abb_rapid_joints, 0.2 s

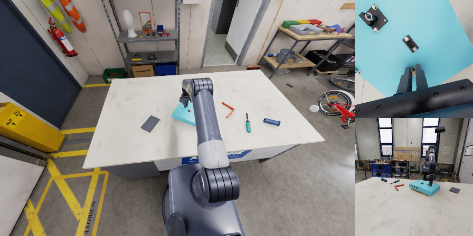R joints 0 77 42 0 61 -36, 686 4 81, -1 0 -100, -59 81 1, 11. Torso joints 586. Base. Head -6 54. Camera 15 146 842, 58 -6 -81, -10 -99 0
MoveAbsJ [-0.3,76.8,42.2,0.1,61.5,-36.2], vmax, fine, tool0;
g_MoveTo 11.1;
Set_torso [586.4];
Set_base [0.0,0.0,0.0];
Set_head [-5.9,53.9];

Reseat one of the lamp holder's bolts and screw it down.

MoveAbsJ [-0.1,76.6,42.7,0.3,60.6,-11.4], vmax, fine, tool0;
